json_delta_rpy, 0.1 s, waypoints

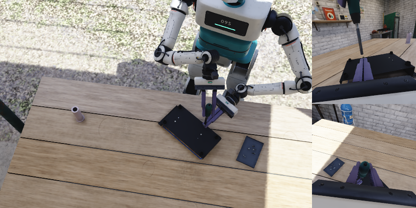R 542 73 286, 66 28 -70, 39 -92 0, 31. L 516 69 103, 90 -41 -16, -42 -91 0, 2. Base. Camera 1207 166 1661, -40 -22 -89, -41 91 -4

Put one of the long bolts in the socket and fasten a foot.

{"right": {"position": {"x": 0.0, "y": -1.0, "z": 0.0}, "grip": 0.16}, "left": {"position": {"x": -0.5, "y": 0.5, "z": -0.2}, "grip": 0.00}}
